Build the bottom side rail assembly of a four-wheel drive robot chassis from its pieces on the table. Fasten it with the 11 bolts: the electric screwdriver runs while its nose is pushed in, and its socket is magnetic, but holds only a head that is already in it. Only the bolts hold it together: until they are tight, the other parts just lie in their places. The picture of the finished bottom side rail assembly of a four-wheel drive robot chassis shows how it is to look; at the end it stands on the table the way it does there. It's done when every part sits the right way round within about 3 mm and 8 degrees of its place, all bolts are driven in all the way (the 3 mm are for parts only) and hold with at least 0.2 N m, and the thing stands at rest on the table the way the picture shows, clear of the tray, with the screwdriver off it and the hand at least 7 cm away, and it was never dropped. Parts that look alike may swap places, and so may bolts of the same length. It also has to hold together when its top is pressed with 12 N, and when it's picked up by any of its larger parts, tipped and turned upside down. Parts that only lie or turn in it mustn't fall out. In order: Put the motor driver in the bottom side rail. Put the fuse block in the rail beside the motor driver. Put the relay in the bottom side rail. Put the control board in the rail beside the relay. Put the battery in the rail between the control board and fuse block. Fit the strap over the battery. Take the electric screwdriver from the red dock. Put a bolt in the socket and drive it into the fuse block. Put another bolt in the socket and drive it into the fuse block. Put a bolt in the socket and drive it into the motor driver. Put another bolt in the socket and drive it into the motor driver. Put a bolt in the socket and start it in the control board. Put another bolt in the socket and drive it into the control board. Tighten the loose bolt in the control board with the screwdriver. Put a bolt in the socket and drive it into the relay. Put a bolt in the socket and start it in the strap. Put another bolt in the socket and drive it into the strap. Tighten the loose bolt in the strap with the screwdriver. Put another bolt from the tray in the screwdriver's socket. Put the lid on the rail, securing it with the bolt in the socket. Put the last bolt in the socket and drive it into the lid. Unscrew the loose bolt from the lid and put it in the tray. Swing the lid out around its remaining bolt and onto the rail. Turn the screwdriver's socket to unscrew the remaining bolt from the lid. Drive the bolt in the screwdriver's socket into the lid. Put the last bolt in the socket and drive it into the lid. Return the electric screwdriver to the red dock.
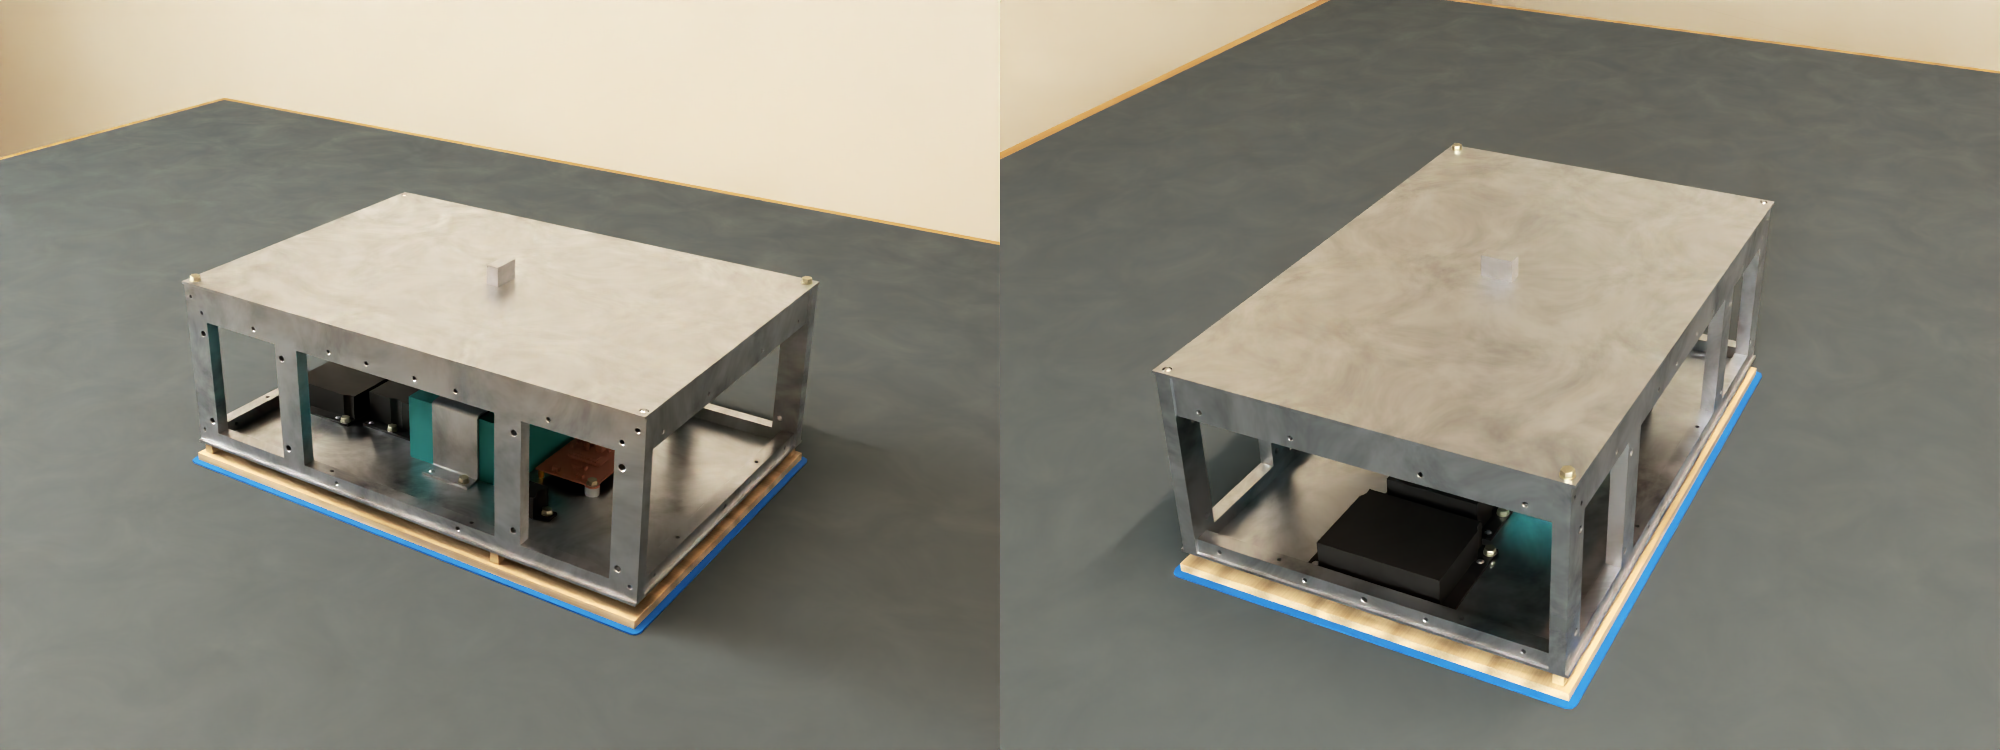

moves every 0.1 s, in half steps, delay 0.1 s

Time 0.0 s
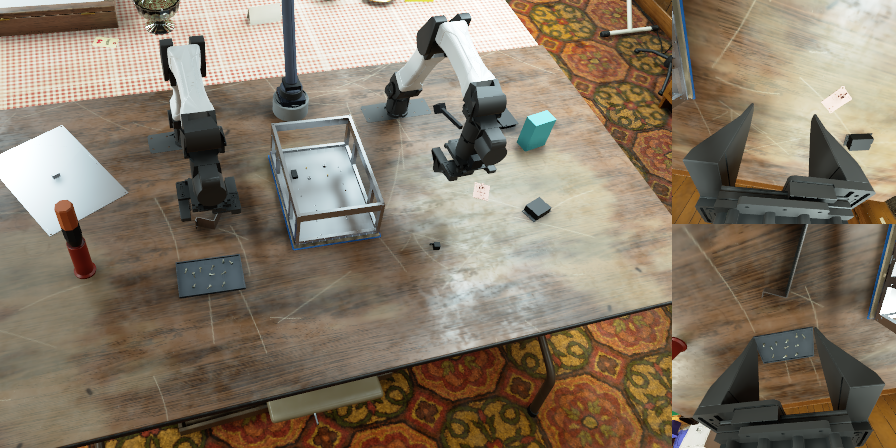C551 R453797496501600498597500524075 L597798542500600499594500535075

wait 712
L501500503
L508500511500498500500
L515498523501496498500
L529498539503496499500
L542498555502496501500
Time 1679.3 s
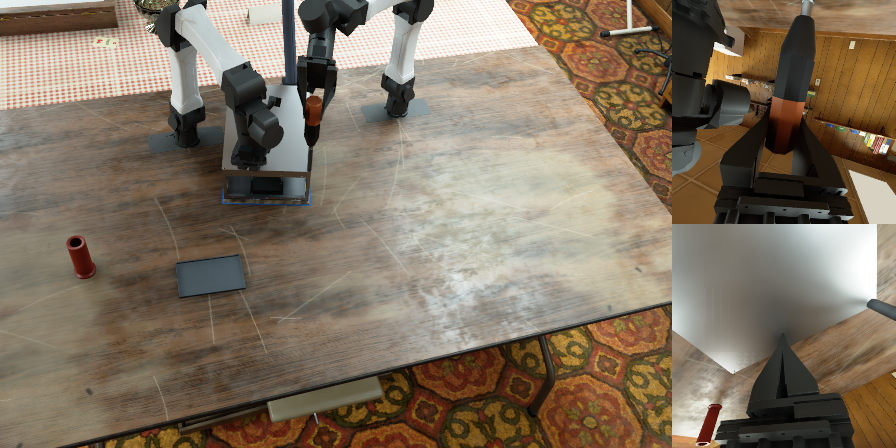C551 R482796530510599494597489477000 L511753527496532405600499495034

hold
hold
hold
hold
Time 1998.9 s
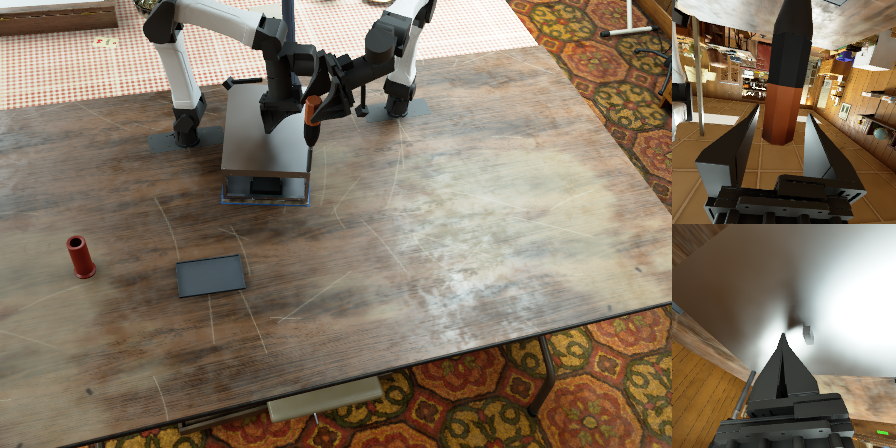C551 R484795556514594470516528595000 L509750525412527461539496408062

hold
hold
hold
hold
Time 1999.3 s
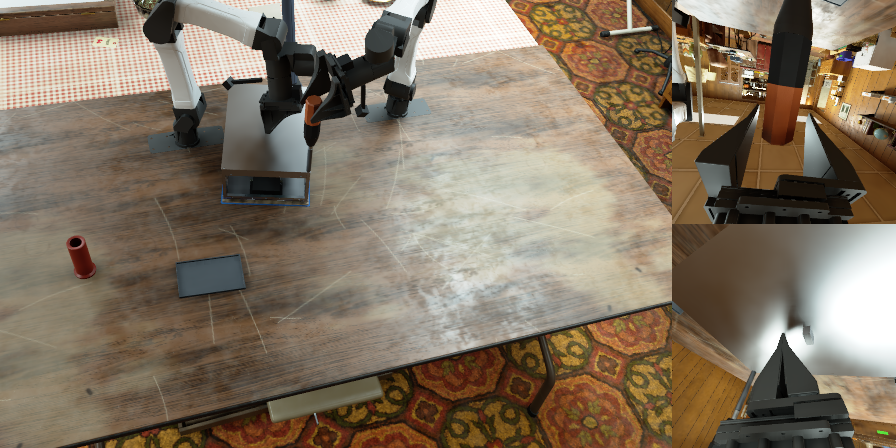C551 R484795556514594470516528595000 L509750525412526461539496408062

hold
hold
hold
hold
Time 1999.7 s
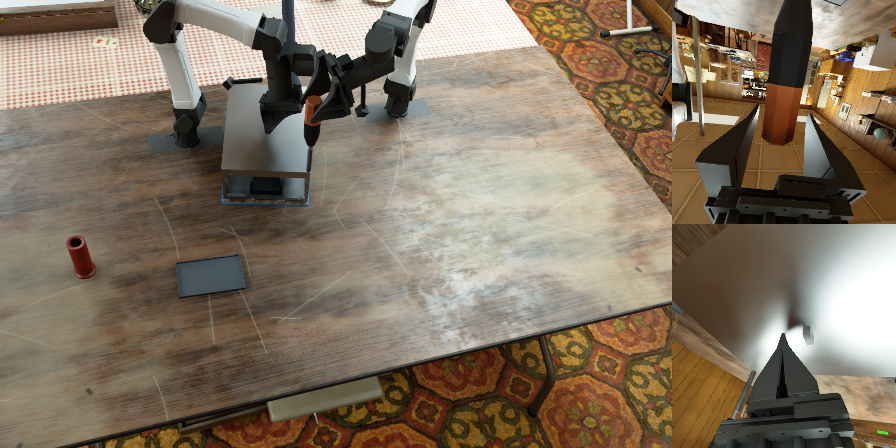C551 R484795556514594470516528595000 L509750525412526461539496408062

L499494497
hold
hold
hold
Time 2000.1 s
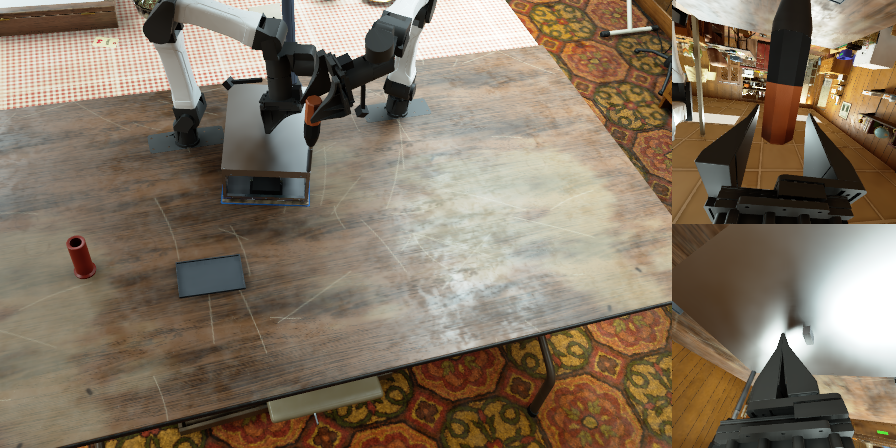C551 R484795556514594470516528595000 L509749524412526461539495408062

hold
hold
hold
hold
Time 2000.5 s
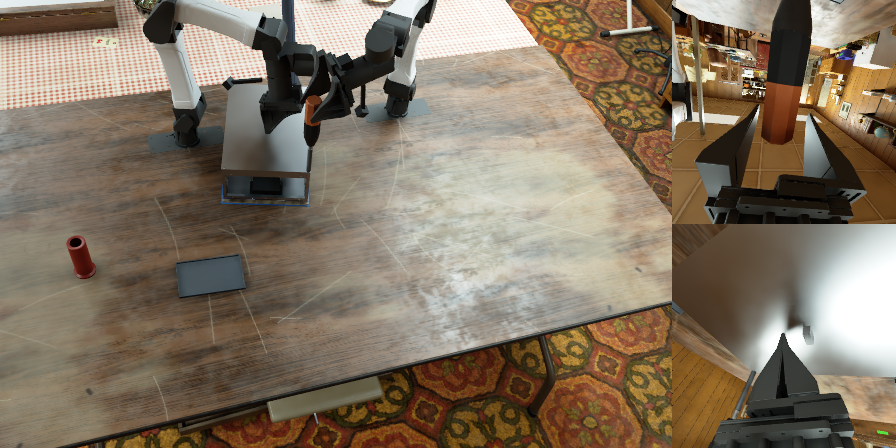C551 R484795556514594470516528595000 L509749524412526461539495408062

hold
hold
hold
hold
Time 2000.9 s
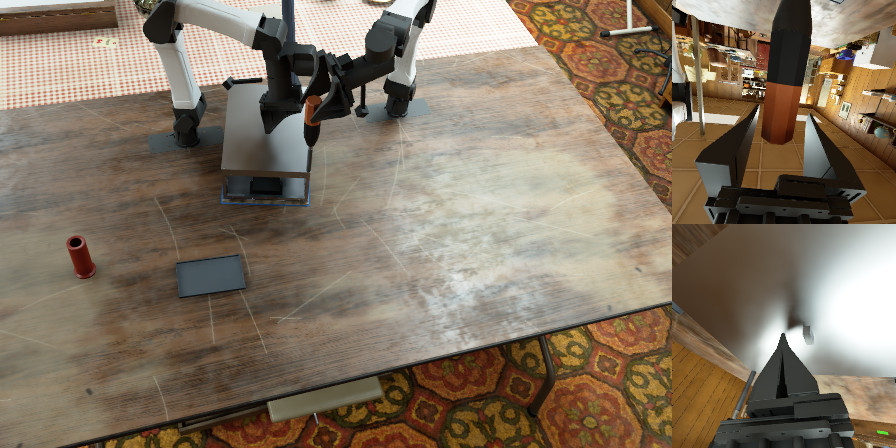C551 R484795556514594470516528595000 L509749524412526461539495408062

hold
hold
hold
hold
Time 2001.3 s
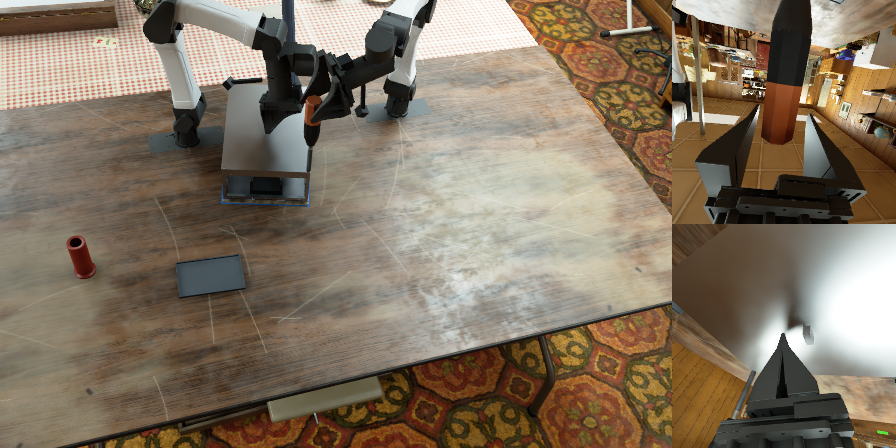C551 R484795556514594470516528595000 L509749524412526461539495408062

hold
hold
hold
hold
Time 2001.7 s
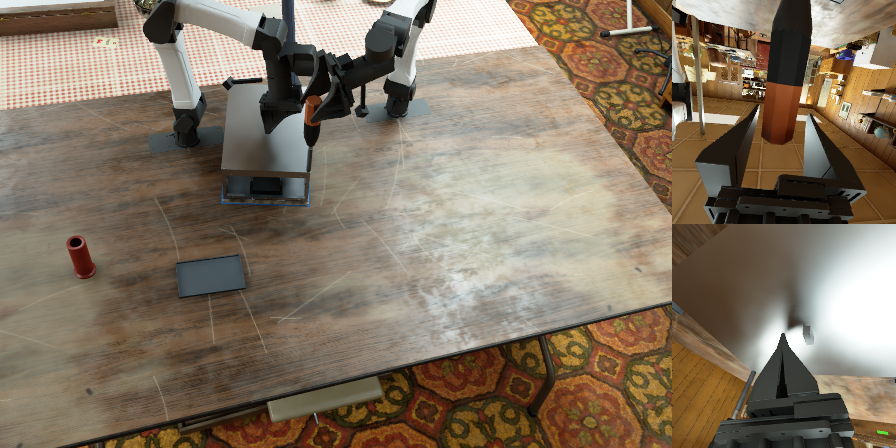C551 R484795556514594470516528595000 L509749524412526461539495408062

hold
hold
hold
hold
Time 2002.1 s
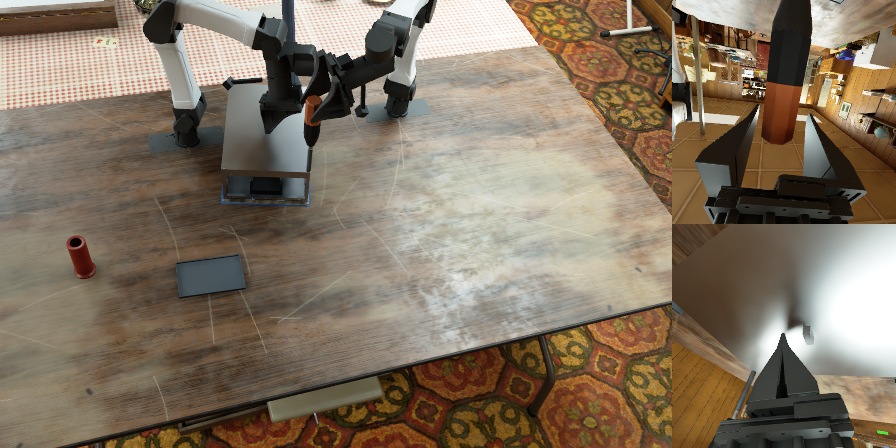C551 R484795556514594470516528595000 L509749524412526461539495408062

L504496500
R496500503 L512494504
R496494503 L520492510
R496490503 L528492512
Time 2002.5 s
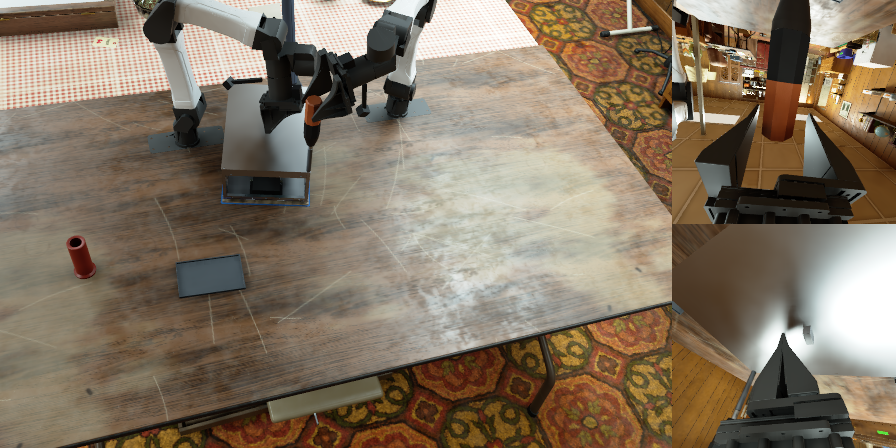C551 R484795556514594470516528595000 L510749525412525461539495408062

R496486503 L535490515
R497484501 L538490517
R499484502 L538490517
R501484503 L533492514
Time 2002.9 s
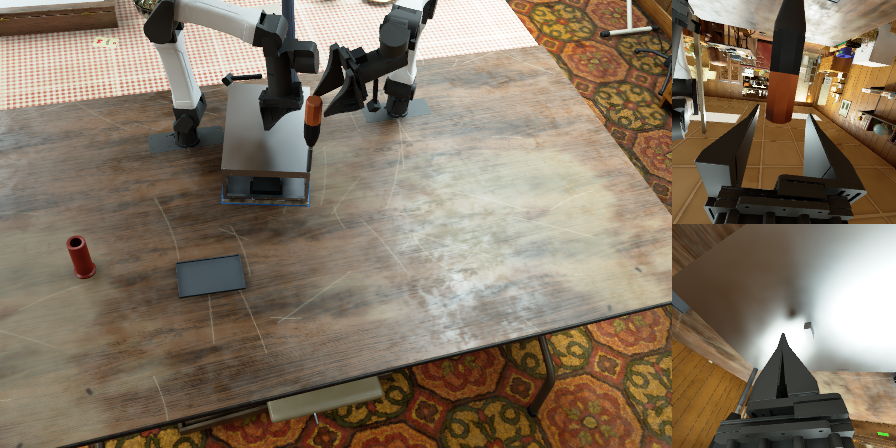C551 R483792556513594470516528595000 L516746528412525460539495408062

R499488502 L525492513
R499492502 L517496511
L508498506
R500498500
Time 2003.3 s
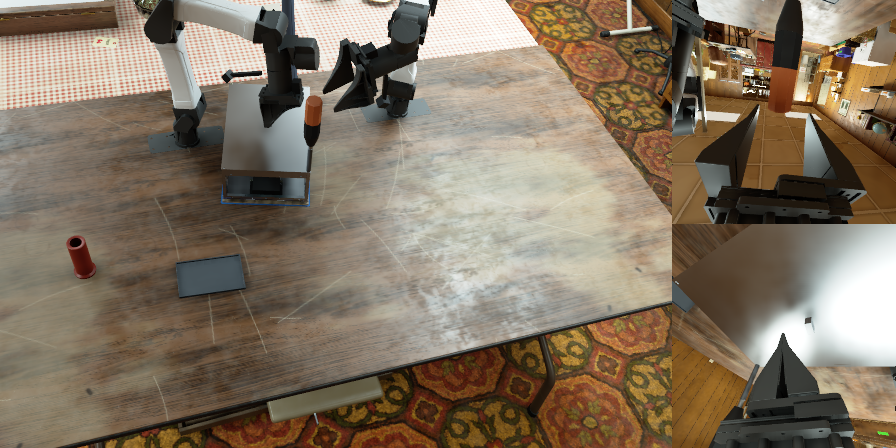C551 R483790556513595470516528595000 L521745530412525460540495408062

hold
hold
R501500503
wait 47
R498500499502502501500 L502502505
R496502496503506499500 L504504511503502499500
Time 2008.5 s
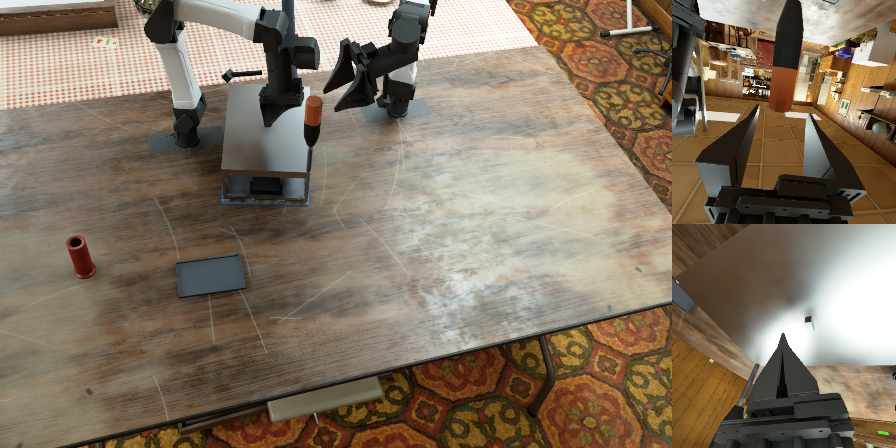C551 R483790556513595470516528595000 L521745530412525460540495408062

R488500487504510497500 L504510518507504499500
R480500477505518498500 L507518526509504500500
R472498470506526496500 L510530530510506503500
R465498467507532495500 L512544529507508504500
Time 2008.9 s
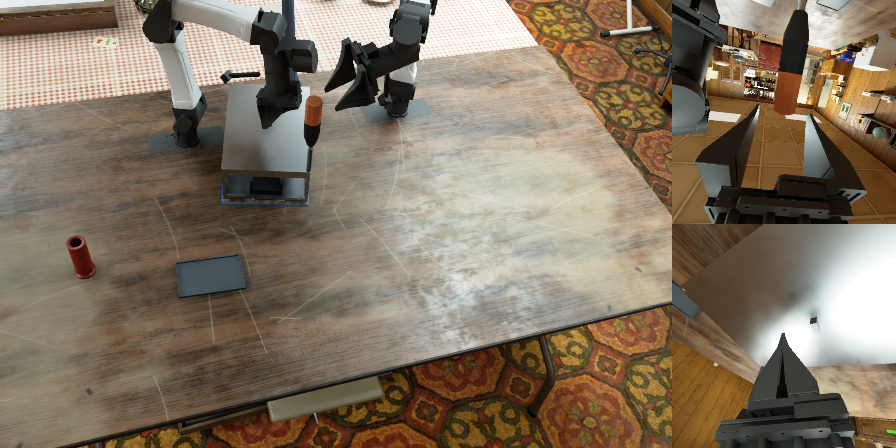C551 R481790554512595471522526594000 L522747532411526463538498408062

R459498466510534494514 L512556522504508506489
R457498465511536492507 L504564509501506507500
R455498469509536491500 L497574496499506506487
R454502472509536491510 L492584485498506504500
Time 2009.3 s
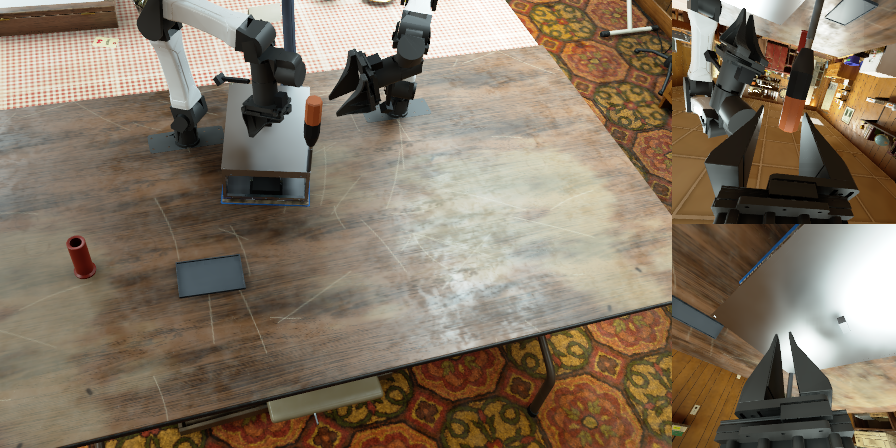C551 R474790547510596474544519588005 L524756536409524467534503406051

R454502475508536493523 L486588475498506504492
R454500477508536493500 L480590470497504501500
R453498478507536490503 L479584471496504500500
R451498482507536490500 L480578478496504500500
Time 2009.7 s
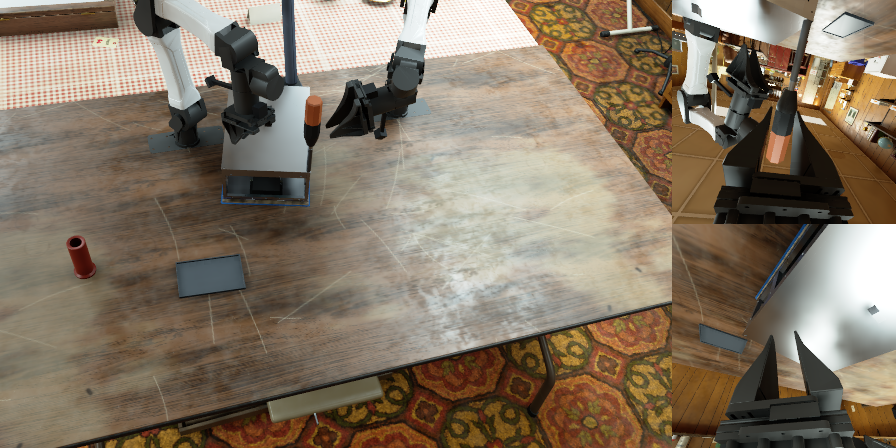C551 R465789541510597477564512576027 L522773532407522469532502405030

R453498487505536489500 L485566486496504498500
R458498490505532491500 L491550491495504497500
R468500493504526493500 L494532495
R478500495503518495500
